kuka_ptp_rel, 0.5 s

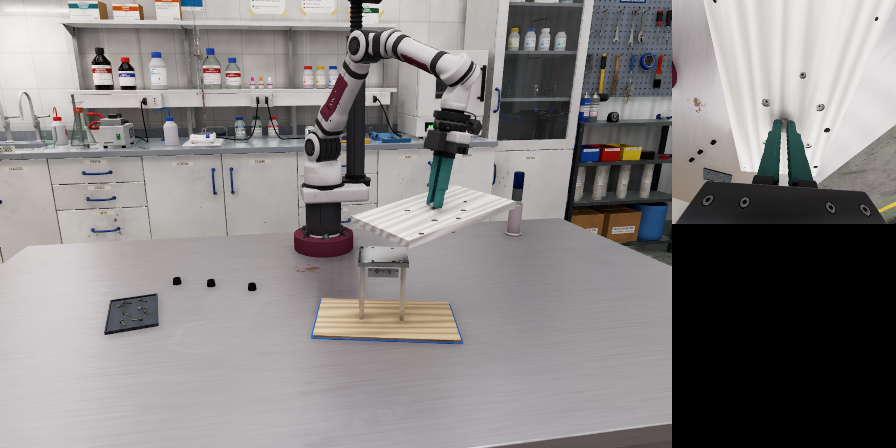R joints -27 31 79 -34 88 69, 410 170 229, 3 -15 -99, 90 43 -4, 8. Camera 1274 -168 449, -95 15 -28, 16 99 -1

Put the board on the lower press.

PTP_REL {A1 8.74, A2 4.06, A3 -6.38, A4 -4.82, A5 6.63, A6 14.60}
GRIP(0.0)
